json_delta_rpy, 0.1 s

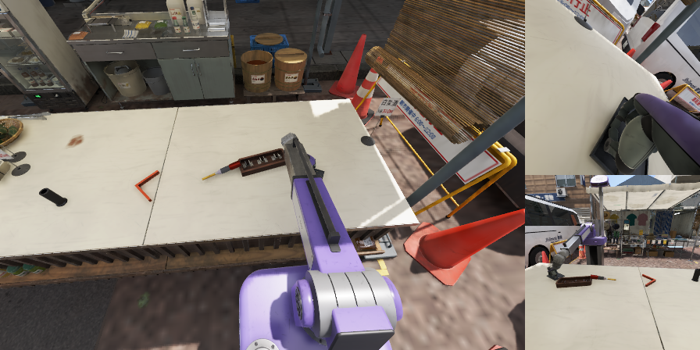R 697 -136 757, 0 1 -100, -34 -94 0, 0, tips 18 43 102, 20 54 102, 7 32 70, -8 28 64, -17 31 57. Base. Head -5 54. Camera 29 164 1653, 58 -5 -81, -9 -100 0

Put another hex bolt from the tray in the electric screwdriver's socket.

{"arm": {"position": {"x": -1.0, "y": 0.2, "z": 4.1}, "grip": 0.01}}
